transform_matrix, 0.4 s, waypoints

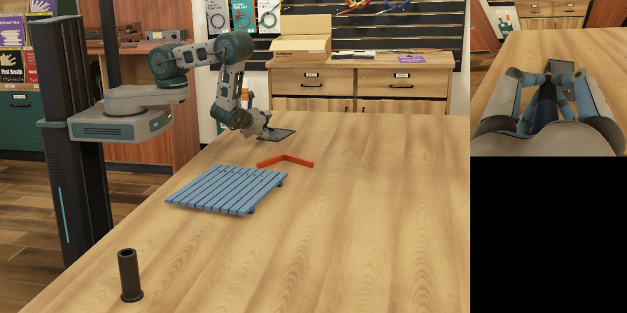R 453 301 820, 9 92 -39, 68 -34 -65, 24, tips 0 -21 155, 19 0 155, 0 21 155, -21 0 155. Base. Camera 994 -1666 1400, -30 90 -32, 95 30 -5
matrix: 0.729 0.679 0.085 0.453 0.209 -0.339 0.917 0.301 0.652 -0.651 -0.389 0.820; gripper: 0.024; thumb: 0.000 -0.021 0.155; index: 0.019 0.000 0.155; middle: 0.000 0.021 0.155; ring: -0.021 0.000 0.155
base: 0.000 0.000 0.000

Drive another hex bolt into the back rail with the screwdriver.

matrix: 0.732 0.676 0.083 0.453 0.213 -0.343 0.915 0.305 0.647 -0.652 -0.395 0.820; gripper: 0.010; thumb: -0.001 -0.002 0.144; index: -0.008 0.002 0.138; middle: -0.005 -0.012 0.133; ring: 0.013 0.002 0.132
